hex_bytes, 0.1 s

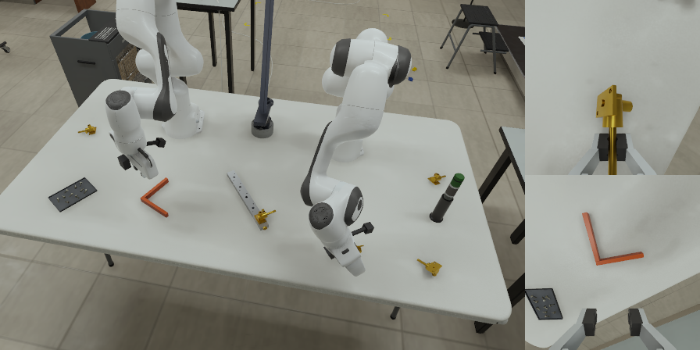R -391 886 873, 0 100 0, 70 0 -72, 34. L 288 1016 649, 43 88 18, 37 1 -93, 8. Camera 1075, 1 72 70, 100 -2 0

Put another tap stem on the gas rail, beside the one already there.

8007FF80080080080094C7D976572F83574F8BAFFF
